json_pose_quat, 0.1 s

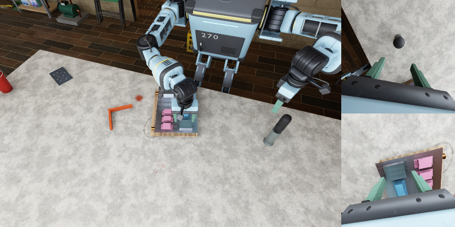R 587 -41 95, -1 0 -100, 31 -95 0, 71. L 505 321 255, 0 0 -100, 89 -46 0, 70. Base. Camera 1093 103 857, -55 -23 -81, -35 94 -3
{"right": {"position": [0.587, -0.041, 0.095], "rotation": [0.001, -0.988, -0.155, 0.004], "gripper": 0.071}, "left": {"position": [0.505, 0.321, 0.255], "rotation": [0.001, 0.853, 0.521, 0.001], "gripper": 0.070}, "base": [0.000, 0.000, 0.000]}

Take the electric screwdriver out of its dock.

{"right": {"position": [0.583, -0.069, 0.112], "rotation": [0.002, -0.988, -0.155, 0.006]}, "left": {"position": [0.516, 0.357, 0.246], "rotation": [0.001, 0.805, 0.594, 0.001]}}
